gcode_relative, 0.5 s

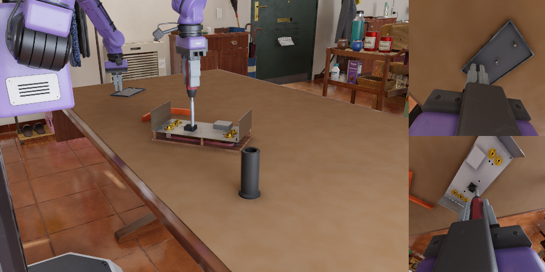R 448 -163 941, 0 0 -100, -5 -100 0, 28. L 428 531 790, 1 3 -100, 95 -30 0, 7. Base. Camera -7 -1072 1155, 45 82 -35, 88 -48 -2

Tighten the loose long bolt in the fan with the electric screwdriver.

T1 G91 G1 X0.0 Y0.0 Z0.0 A0.0 B0.0 C0.0 S0.0
T2 G91 G1 X0.0 Y0.0 Z0.0 A0.0 B0.0 C0.0 S8.3
